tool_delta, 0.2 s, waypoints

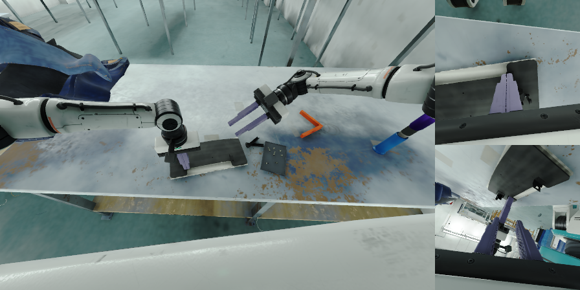R 62 377 348, -82 44 -36, 50 26 -83, 36. L -121 501 268, 0 100 1, -98 0 -21, 0. Base. Head -6 54. Camera 532, 0 81 59, 100 0 0

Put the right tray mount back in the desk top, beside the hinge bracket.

R500500500500500500500 L500500502500500500509 B500500500
